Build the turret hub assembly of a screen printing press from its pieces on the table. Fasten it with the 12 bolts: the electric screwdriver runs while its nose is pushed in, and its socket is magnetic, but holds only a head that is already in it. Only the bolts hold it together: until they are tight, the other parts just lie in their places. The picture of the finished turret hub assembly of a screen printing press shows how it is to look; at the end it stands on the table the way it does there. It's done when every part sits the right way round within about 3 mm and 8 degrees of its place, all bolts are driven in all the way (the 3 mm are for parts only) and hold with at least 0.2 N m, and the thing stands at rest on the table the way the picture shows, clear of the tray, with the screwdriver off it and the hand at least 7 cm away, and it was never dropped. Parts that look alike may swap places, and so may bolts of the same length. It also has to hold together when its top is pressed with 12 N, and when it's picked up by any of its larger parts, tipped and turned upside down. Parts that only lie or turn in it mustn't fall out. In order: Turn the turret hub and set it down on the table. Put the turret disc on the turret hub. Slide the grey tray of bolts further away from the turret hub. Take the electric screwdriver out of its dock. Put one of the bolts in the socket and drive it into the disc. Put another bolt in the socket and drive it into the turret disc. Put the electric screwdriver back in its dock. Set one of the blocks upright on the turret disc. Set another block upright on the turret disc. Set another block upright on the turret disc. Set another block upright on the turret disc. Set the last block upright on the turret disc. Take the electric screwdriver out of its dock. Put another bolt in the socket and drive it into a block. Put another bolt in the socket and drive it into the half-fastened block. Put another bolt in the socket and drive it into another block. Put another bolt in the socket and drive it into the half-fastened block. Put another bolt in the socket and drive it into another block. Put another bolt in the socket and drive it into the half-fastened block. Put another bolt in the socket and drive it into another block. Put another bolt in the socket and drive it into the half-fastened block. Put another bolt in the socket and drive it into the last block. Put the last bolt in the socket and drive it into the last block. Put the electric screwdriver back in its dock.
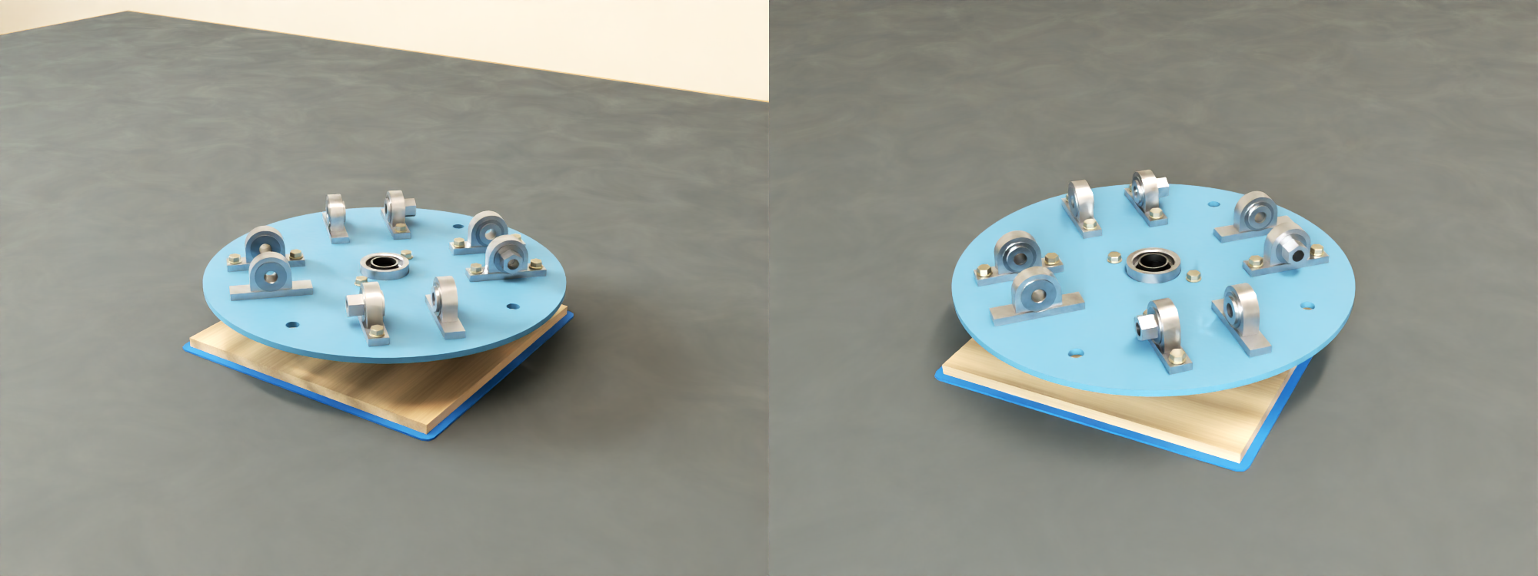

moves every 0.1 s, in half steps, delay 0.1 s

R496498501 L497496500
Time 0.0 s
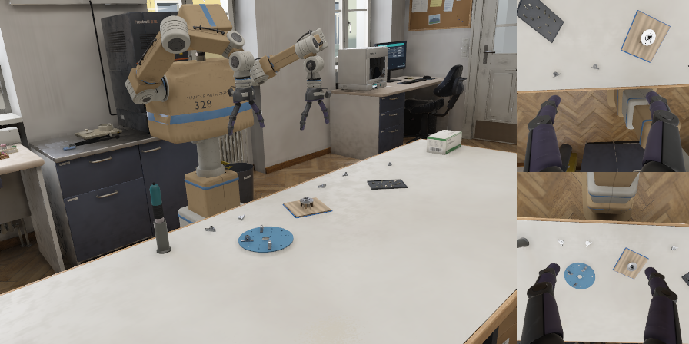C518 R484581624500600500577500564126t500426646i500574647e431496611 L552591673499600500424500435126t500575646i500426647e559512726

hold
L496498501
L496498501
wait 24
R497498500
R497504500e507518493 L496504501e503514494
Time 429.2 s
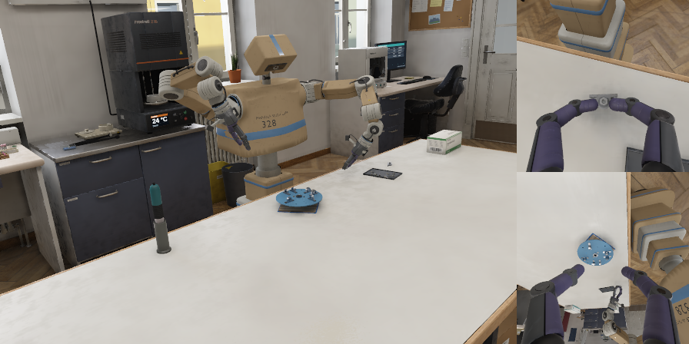C518 R481595617539590521457498590056t500464646i500536646e417540643 L590653714449584520550510586014t500516629i500486630e621567749

L498498504459522503500
L498500504459522500500
L500500503459522497500
L500500503461522496500e516498550
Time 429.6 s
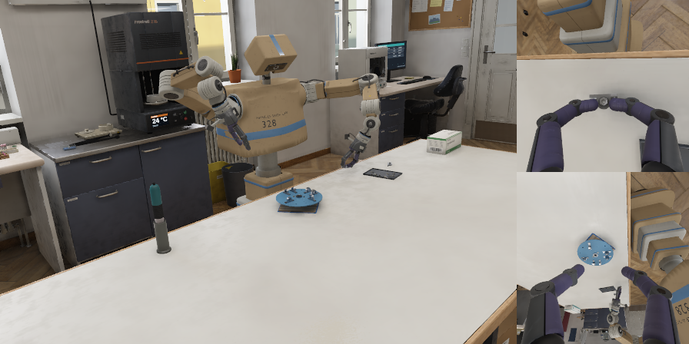C518 R481595617539590521457498590056t500464646i500536646e417540643 L590653714451587503563534570014t500516629i500486630e627567761

L498500504461522496500
L500498506461522493500
L500496503461522490500
L498500504462522489500
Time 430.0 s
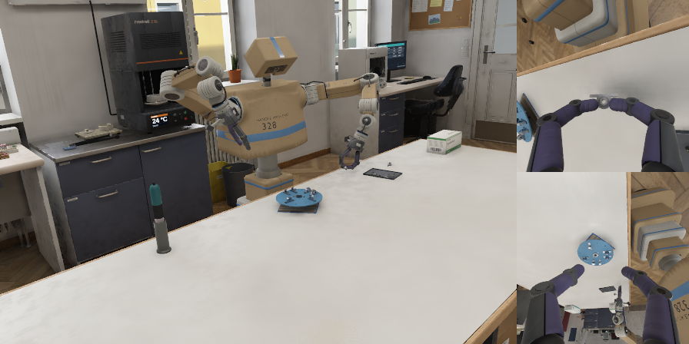C518 R481594617539590520457498590056t500464646i500536646e418540644 L590654714454587485575548545013t500516629i500486630e631567773

L498502504464522487500
L501500504464522484500
L500500503462522483500
L498500504462522483500
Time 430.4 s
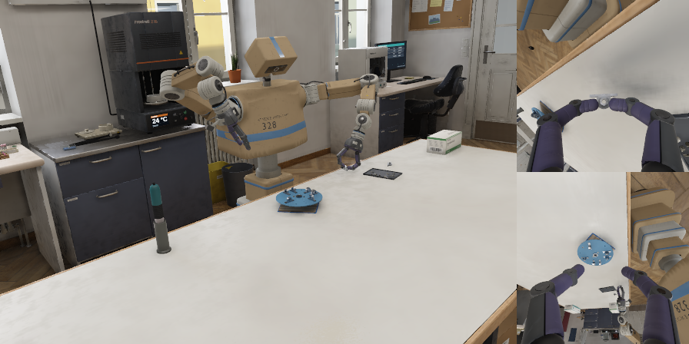C518 R481595617539590520457498590056t500464646i500536646e418540644 L590655713458585468585549518013t500516629i500487630e632570783

L497500506464520482500e501512540
L498500504465520480500
L498502504465520477500
L498504504467518476500
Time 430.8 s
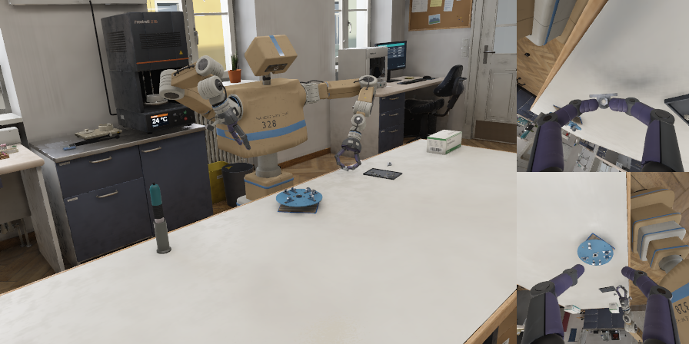C518 R481594617539590520457498590056t500464646i500536646e417539644 L590655713464580452593537492013t500516629i500487630e632573792

L498502504467516473500
L498500504470516476500
L498500504474514478500
L498500504480512481500
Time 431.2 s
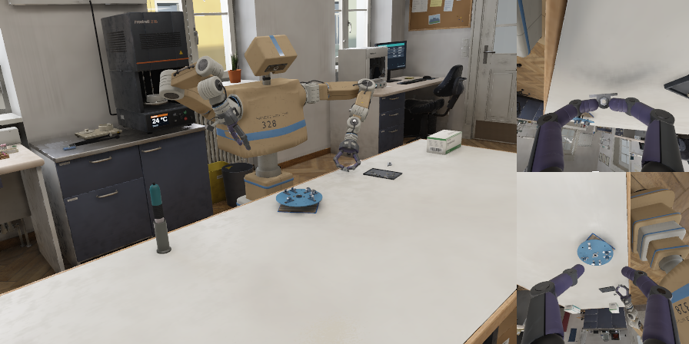C518 R481595617539590520457498590056t500464646i500536646e417540644 L590656713471573438595515473013t500516629i500487630e631578801

L498498504485508487500
L499498501490504493500
hold
L499498501
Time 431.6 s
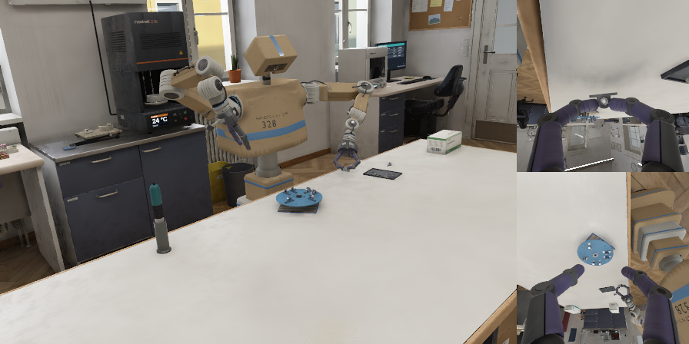C518 R481595617539590520457498590056t500464646i500536646e417539644 L590656713475568432594501466013t500516629i500487630e630581805

hold
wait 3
L499500501t500493496i500512493
L500506500t500494497i500510495
L500510500i500509495
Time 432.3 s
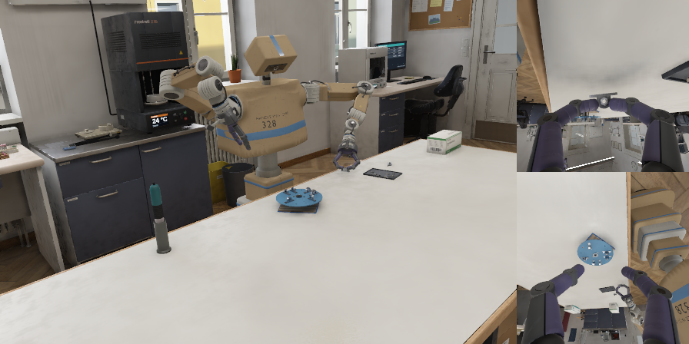C518 R481595617539590520457498590056t500464646i500536646e417539644 L590656713475568431594501466013t500516629i500487630e630581805

L500510500t500495498i500508496
L501510501t500496498i500507496
L501510501i500507497
L499508501i500506497
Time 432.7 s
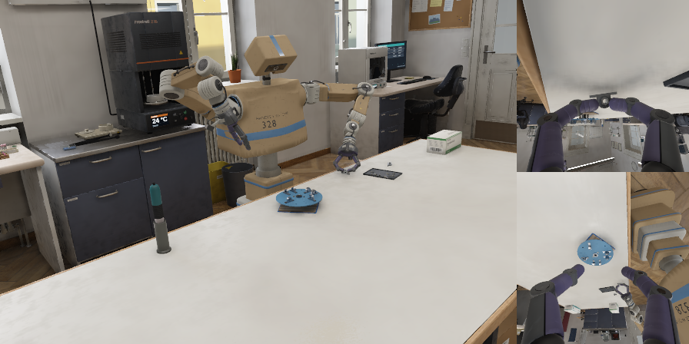C518 R481595617539590520457498590056t500464646i500536646e417540644 L591659713475568431594501466013t500517630i500487630e630582804

L500508503
L500506503
L500504503
Lt500497499
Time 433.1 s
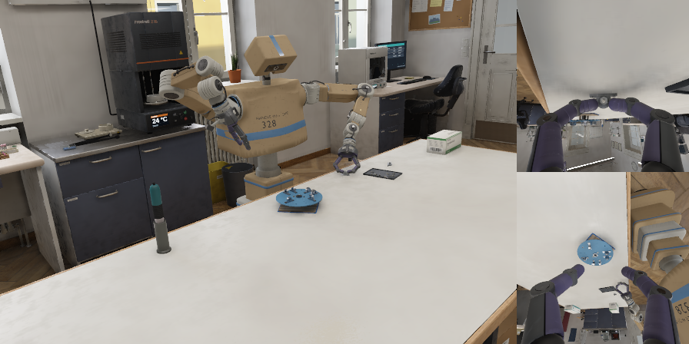C518 R481595617539590520457498590056t500464646i500536646e417540644 L590661713475568431594501466013t500516629i500486630e630583803

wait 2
Li500506497
Lt500499500i500503499
Lt500501500i500499500
Lt500503500i500497500
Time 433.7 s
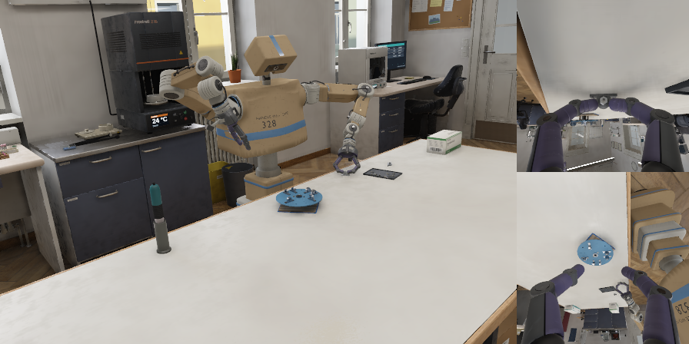C518 R481595617539590520457498590056t500464646i500536646e417539644 L590661713475568431594501467014t500516629i500486630e630584804

Lt500505500i500496500
Lt500507501i500493500
Lt500504500
Lt500501500
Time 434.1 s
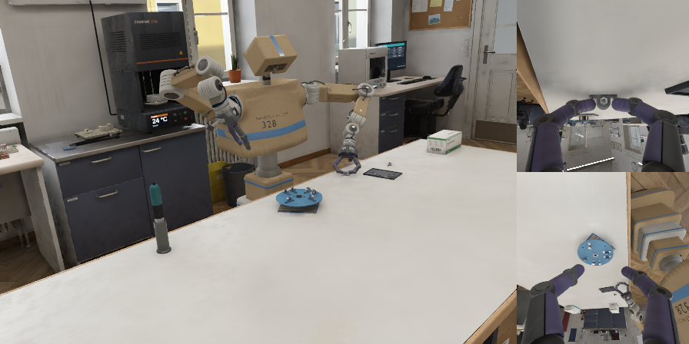C518 R481595617539590520457498590056t500464646i500536646e417539644 L591661713475568431594501467023t500521629i500482630e630584803

hold
Lt500500501
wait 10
L500494503
L502478511
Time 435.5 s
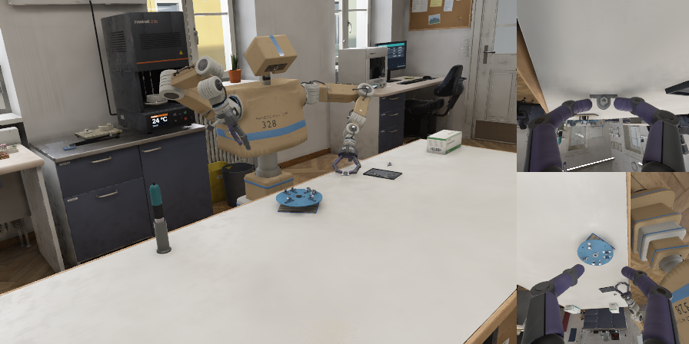C518 R481595617539590520457498590056t500464646i500536646e417540644 L590661713475568431594501466029t500523630i500478630e630584804

L505456517500502500500
L504438513507506493500
L501434504519512485500
L499458496532524470500
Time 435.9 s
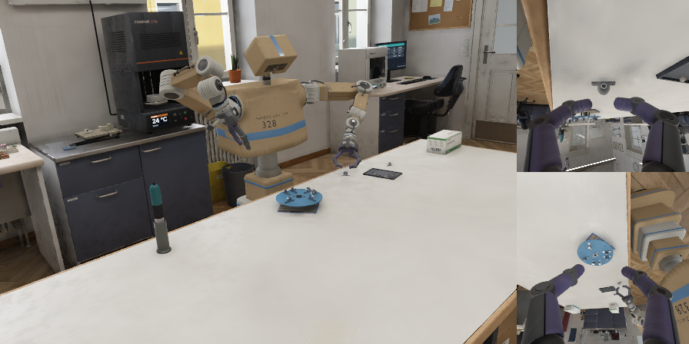C518 R481594617539590520457498590056t500464646i500536646e417540644 L591653715474570433593500464029t500523630i500478630e629579808

L497488494540536458500
L500500494531550455500
L500502494520560457500
L500502497514566462500
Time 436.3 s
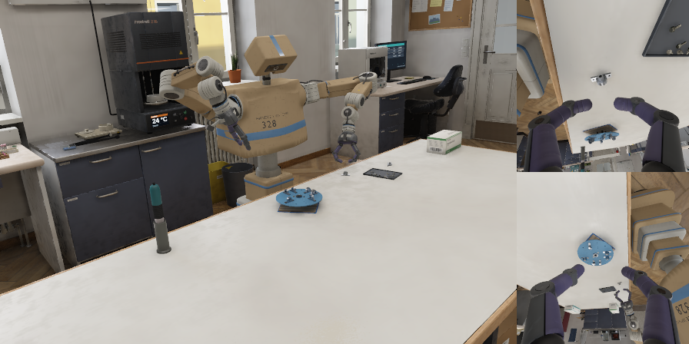C518 R481595617539590520457498590056t500464646i500536646e417539644 L591649715482589457579488440029t500523630i500478630e632566786

L499502499511570465500
L497500497508572471500
L497500497508574473500
L499502499505574476500e482480454
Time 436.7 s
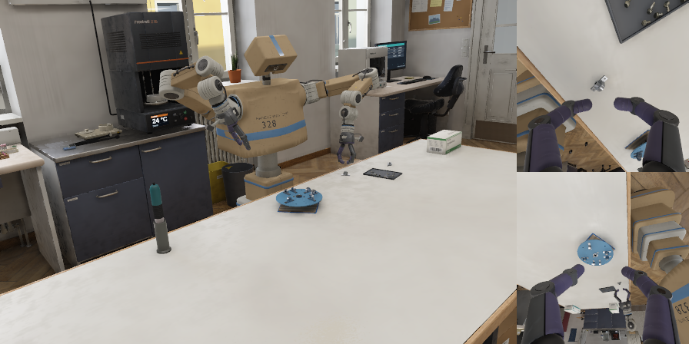C518 R481595617539590520457498590056t500464646i500536646e417540644 L591650714488595473534478409029t500523630i500478630e629560772

L499502499505576479500
L497502500505574482500
L499502501505576482500
L499500501505576485500
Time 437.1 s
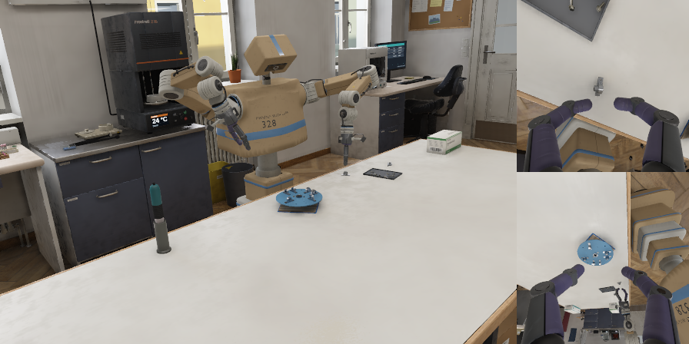C518 R481595617539590520457498590056t500464646i500536646e417539644 L590650713491598483477481405029t500523630i500478630e626557763

L499500501503576486500
L500500500505578487500e481486471
L500500500505578487500
L500500500505576490500
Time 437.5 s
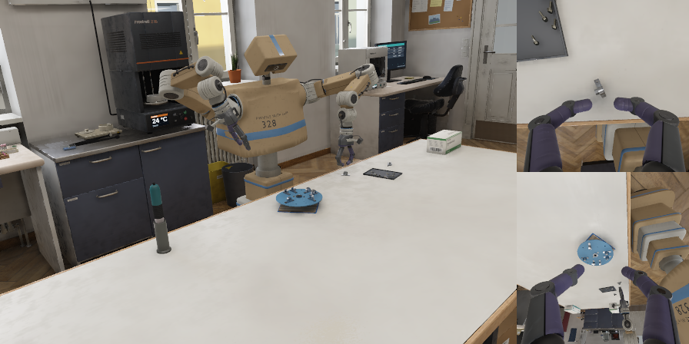C518 R481595617539590520457498590056t500464646i500536646e417539644 L590651713494599491426490433029t500523630i500478630e623554757

L500500500505576493500
L500502500505570493500
L499502501503566494500
L499500501504558496500e487490482
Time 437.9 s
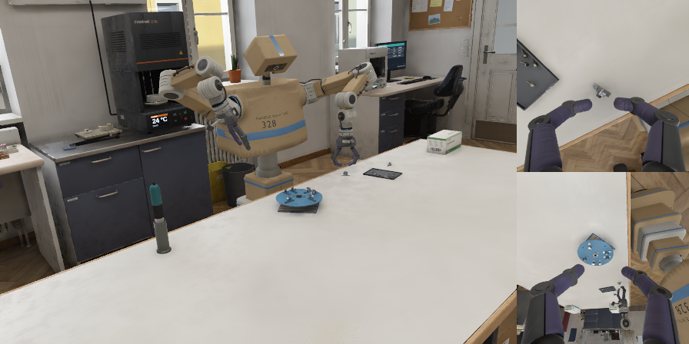C518 R481595617539590520457498590056t500464646i500536646e417539644 L589652712498600497401497489029t500523630i500478630e619553751

L499500501503552497500
L500500503503540497500
L500500503503532497500
L500498503501524499500
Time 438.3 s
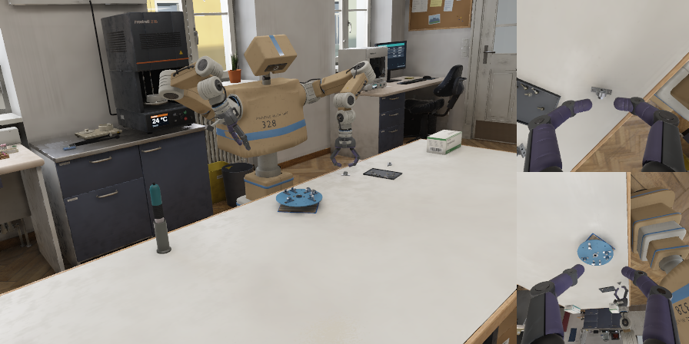C518 R481595617539590520457498590056t500464646i500536646e417539644 L589652712499600500402499521029t500523630i500478630e617551749

L500498503500516500500
hold
hold
hold
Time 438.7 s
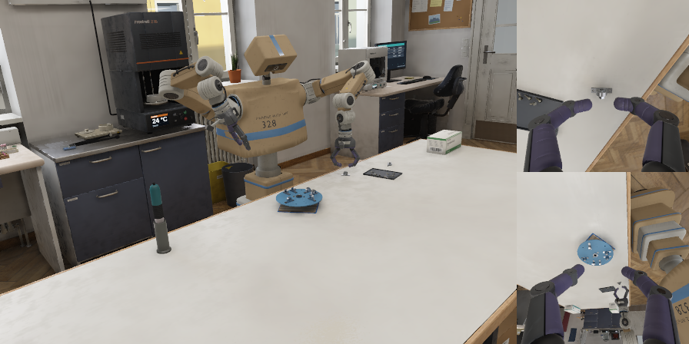C518 R481595617539590520457498590056t500464646i500536646e417539644 L589652713500600501406499534029t500523630i500478630e617551748

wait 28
L500498503500502500500
L501510501500504500500
L503524500499506499500
L504528502499508499500
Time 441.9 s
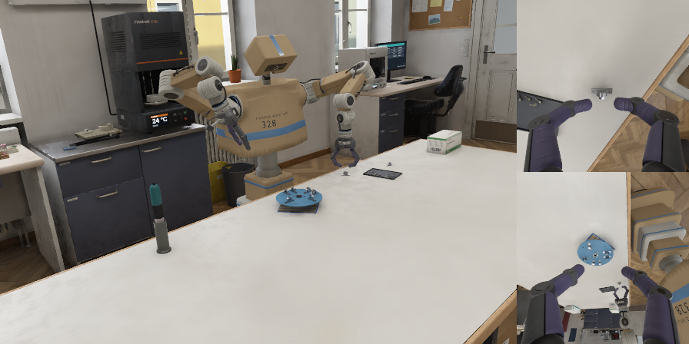C518 R481595617539590520457498590056t500464646i500536646e417539644 L589653712500600501406500535029t500523630i500478630e617552748

L504524502500508500500
L501520501
L500514503
L500512503
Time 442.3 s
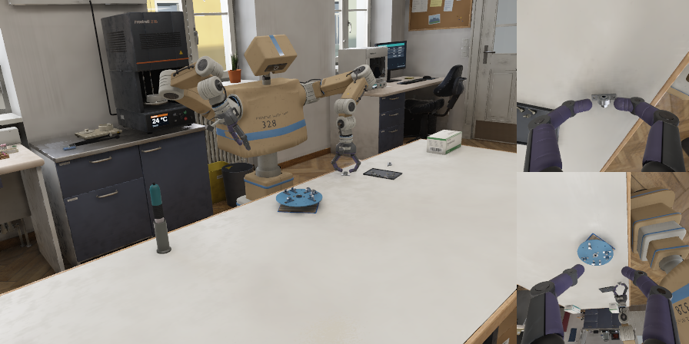C518 R481595617539590520457498590056t500464646i500536646e417539644 L590660712500600501408500539029t500523630i500478630e617556746

L500510503
hold
hold
hold
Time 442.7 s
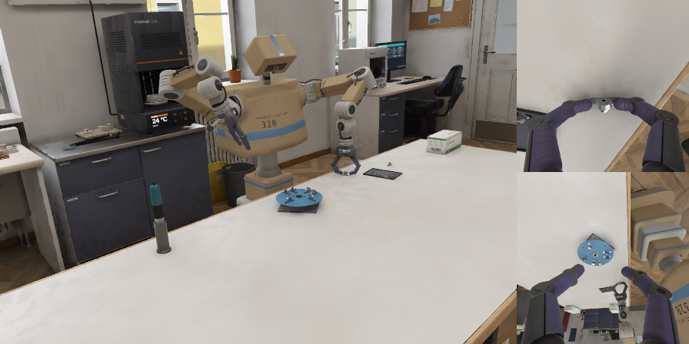C518 R481595617539590520457498590056t500464646i500536646e417539644 L590662712500600501408500539029t500523630i500478630e617558746

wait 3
Lt500496500i500503500
Lt500495500i500505500
Lt500495500
Lt500497500i500505500
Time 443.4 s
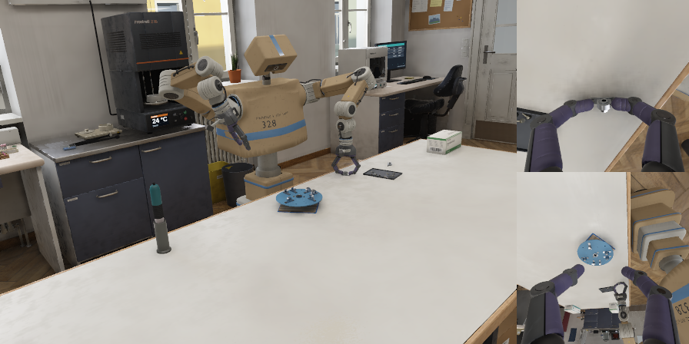C518 R481595617539590520457498590056t500464646i500536646e417539644 L590662712500600501408500539020t500519630i500482630e617558746

Lt500498500i500505500
Lt500497499i500505500
Lt500500499i500502499
Lt500497497i500507496
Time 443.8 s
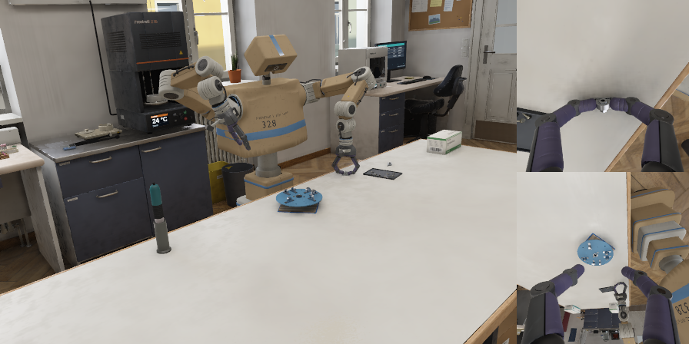C518 R481595617539590520457498590056t500464646i500536646e417539644 L590662712500600501408500539016t500517630i500484631e617557746

Lt500493495i500513492
Lt500491495i500514492
Lt500490495i500515492
hold
hold
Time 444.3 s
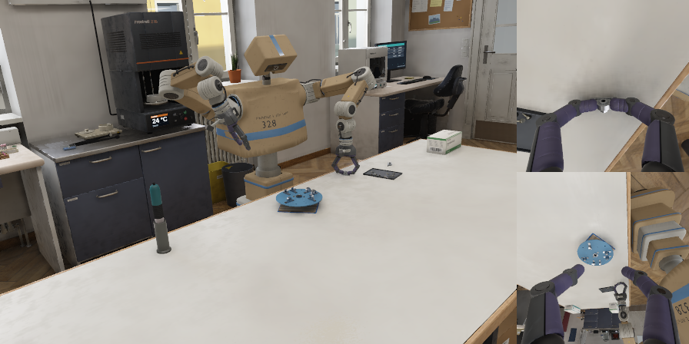C518 R481595617539590520457498590056t500464646i500536646e417539644 L590662712500600501408500539014t500516629i500486630e617558746

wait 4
L500496503i500516491
L499482501
L499466501
L500448503
L500436503t500491495e492452518
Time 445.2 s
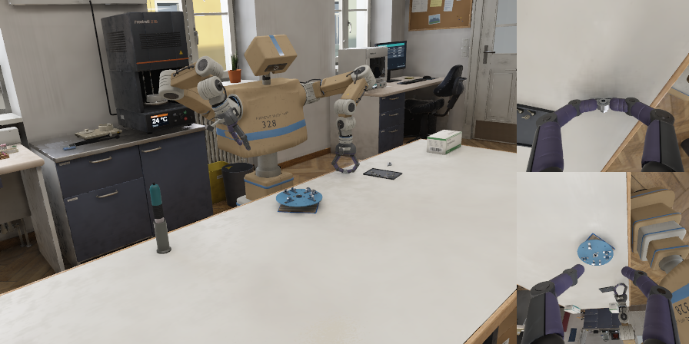C518 R481595617539590520457498590056t500464646i500536646e417539644 L590658712500600501408500539014t500516629i500486630e617555746

L501432504500500500500
L500436503
L501444501
L501456501
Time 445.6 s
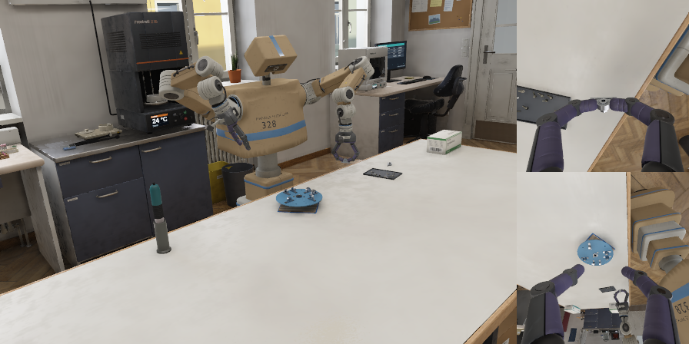C518 R481595617539590520457498590056t500464646i500536646e417540644 L590645712500600500408500539014t500516629i500486630e615545751

L499468501
L497478503
L500488503
L500494503
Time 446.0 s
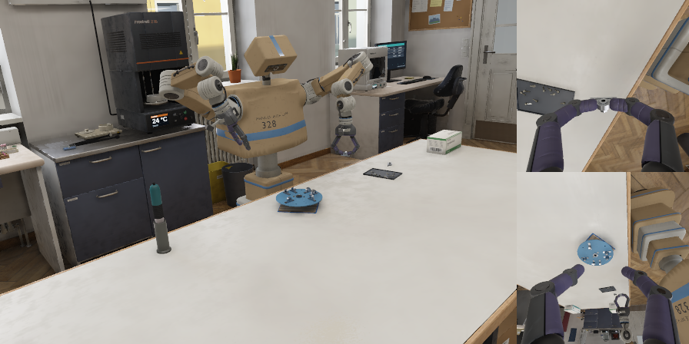C518 R481595617539590520457498590056t500464646i500536646e417540644 L589638712500600501408500539014t500516629i500486630e614541754

hold
hold
hold
Lt500491496
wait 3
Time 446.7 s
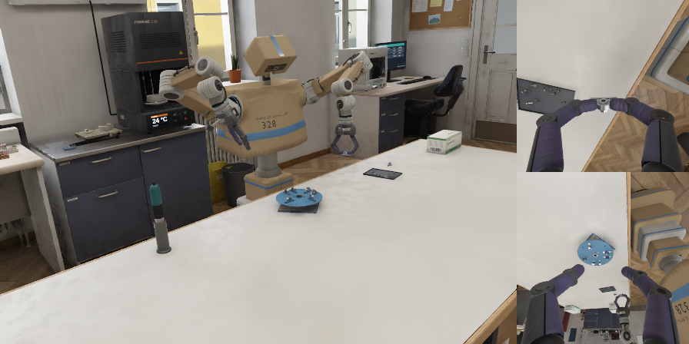C518 R481595617539590520457498590056t500464646i500536646e417540644 L589637712500600501408500539014t500516630i500486630e614540754

hold
Li500516490
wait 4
B500495500
B500486500
B500477500
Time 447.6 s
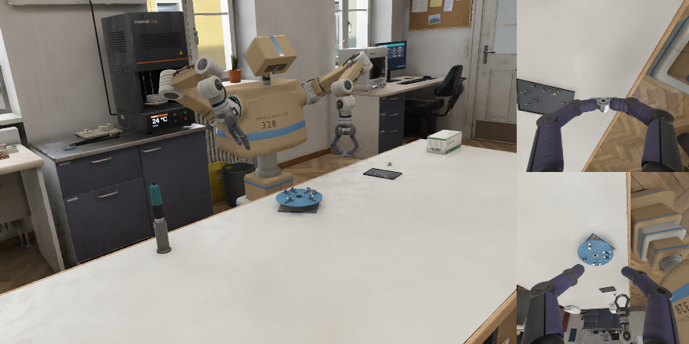C518 R480594616539590520457498590056t500464646i500536646e415540642 L588637711500600500408500539014t500516630i500486630e612540752

B500468500
B500458500
B500451500
B500445500
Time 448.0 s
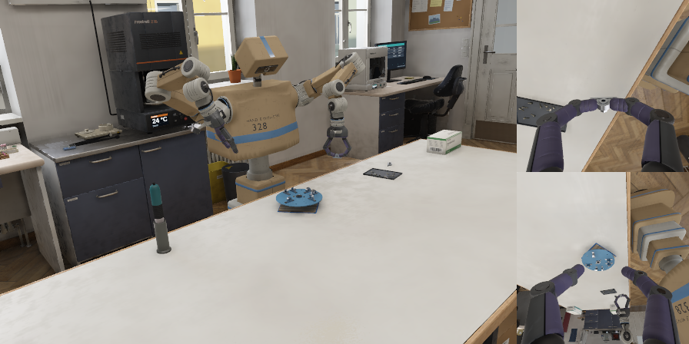C518 R468594606539590520457498590056t500464646i500536646e406540634 L577637702500600501408500539014t500516630i500486630e603540745

B500439500
B501435500
B501432500
B500433500
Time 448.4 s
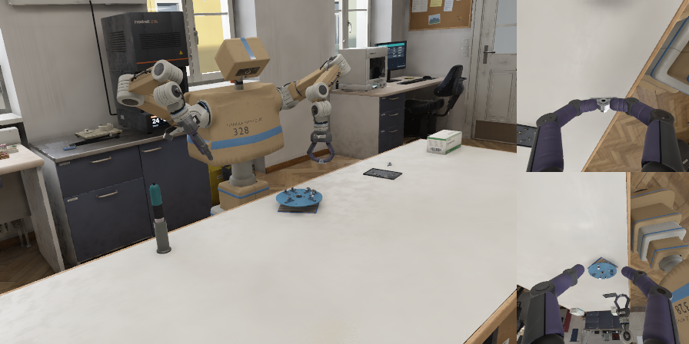C518 R448595589539590520457498590056t500464646i500536646e386540618 L556637684500600501408500539014t500516630i500486630e583540728

B500431500
B500434500
B500437500
B500442500
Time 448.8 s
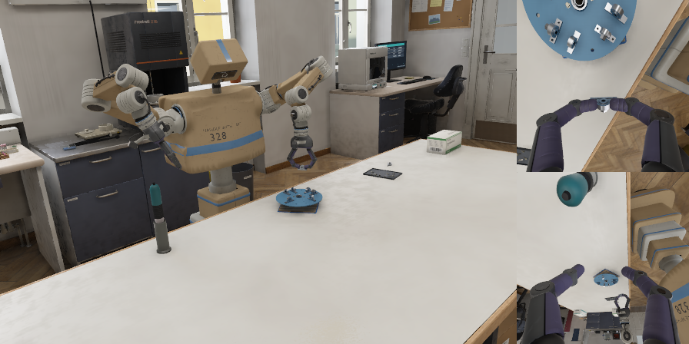C518 R425595570539590520457498590056t500464646i500536646e364540599 L534637665500600501408500539014t500516630i500486630e561540709

B500448500
B500455500
B500464500
B500472500
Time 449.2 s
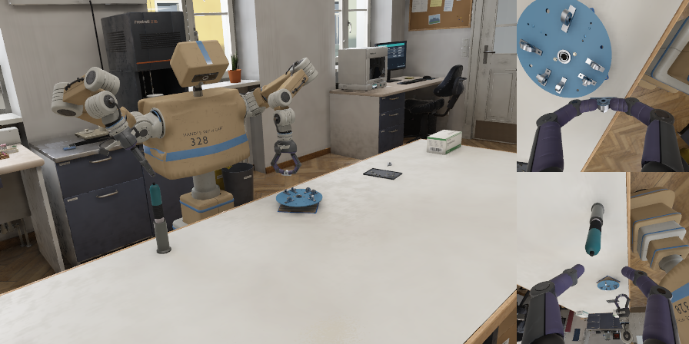C518 R409595556539590521457498590056t500464646i500536646e347540584 L517637652500600501408500539014t500516630i500486630e544541695

B500482500
B500492500
hold
hold
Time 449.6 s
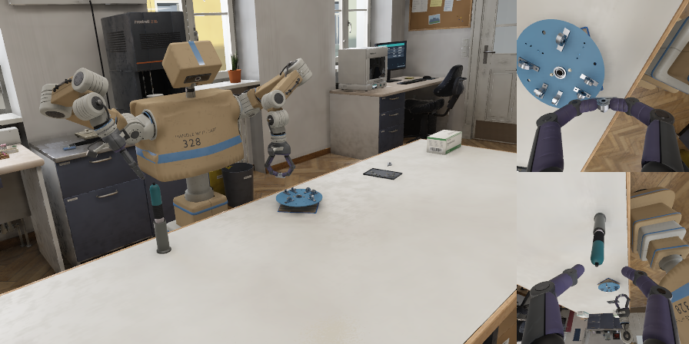C518 R404595552539590520457498590056t500464646i500536646e341539579 L513637647500600501408500539014t500516630i500486630e538541690

hold
hold
hold
hold
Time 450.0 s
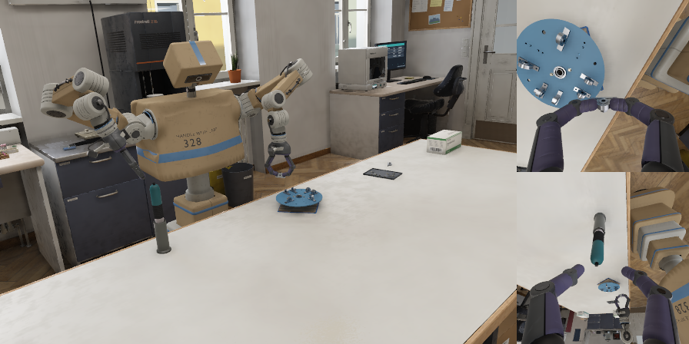C518 R404595552539590521457498590056t500464646i500536646e340540579 L513637647500600501408500539014t500516630i500486630e537540689

hold
hold
hold
hold
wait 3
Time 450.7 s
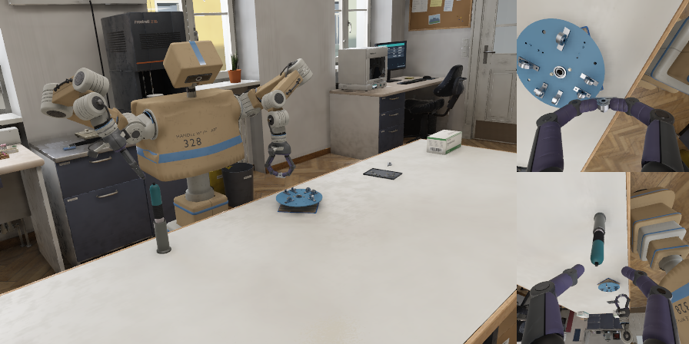C518 R404595552539590520457498590056t500464646i500536646e340540579 L513637648500600501408500539014t500516630i500486630e538540689

hold
hold
hold
hold
hold
hold
Li500516489
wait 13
Lt500491496
hold
hold
hold
hold
hold
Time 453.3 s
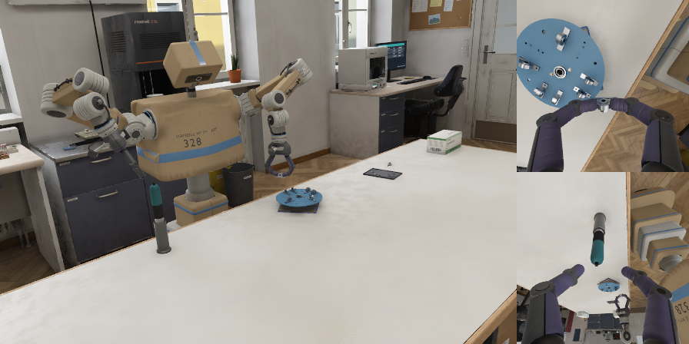C518 R404595552539590520457498590056t500464646i500536646e340540579 L513637648500600501408500539014t500517630i500486630e538540689

hold
hold
hold
hold
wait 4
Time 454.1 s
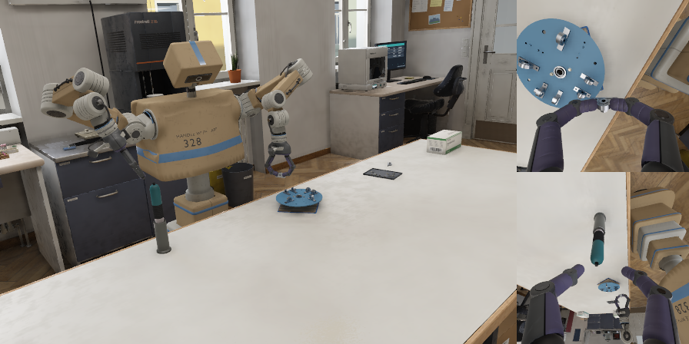C518 R404595552539590520457498590056t500464646i500536646e340540579 L513637648500600501408500539014t500516630i500486630e538540689

hold
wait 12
L500500497500490500500
L501502486500474500500
L504504472500458500500
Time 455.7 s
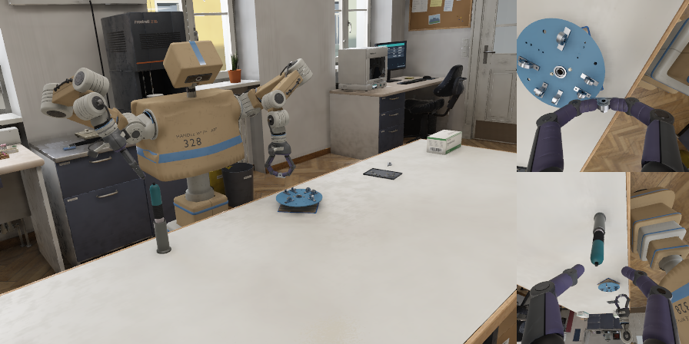C518 R404595552539590520457498590056t500464646i500536646e340540579 L513637647500600501407500537014t500516630i500486630e537541689

L504508461499444499500
L506510456499434499500
L505510455499430499500
L504510458497434500500
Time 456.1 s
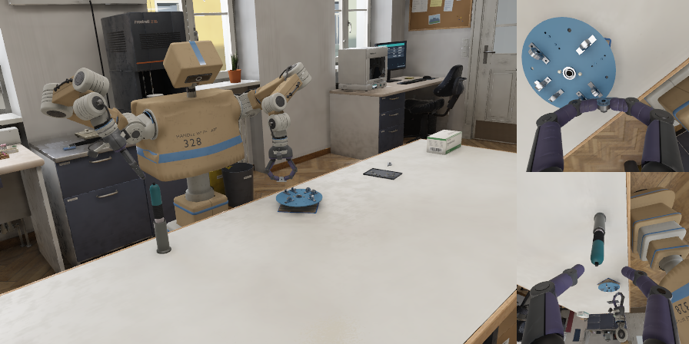C518 R404595552539590520457498590056t500464646i500536646e340540579 L514639639500600501400500498014t500516630i500486630e536544683

L504510461497440500500
L503516468499452499500
L501524475499464499500
L499530484499478499500
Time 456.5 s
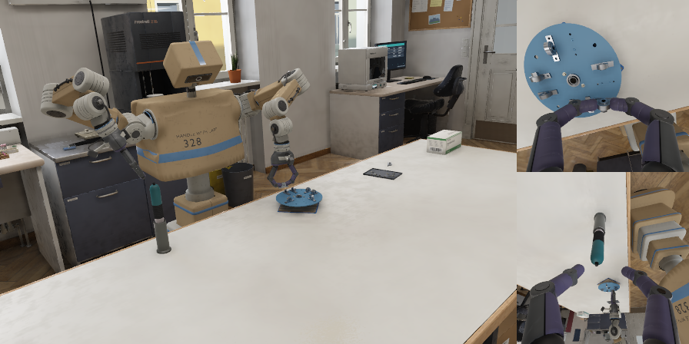C518 R404595552539590520457498590056t500464646i500536646e340540579 L515642629500600501411500455014t500516630i500486630e533550676

L499530496
L501524501497498500500
L500516503
L500508503
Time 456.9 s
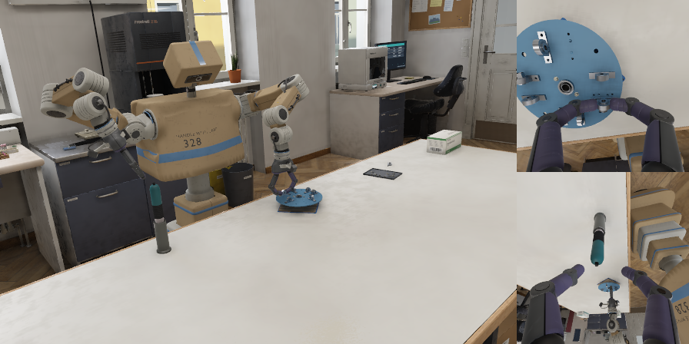C518 R404595552539590520457498590056t500464646i500536646e340540579 L515649627500600501416501446014t500516630i500486630e532555673

L500502503
hold
L500498503
hold
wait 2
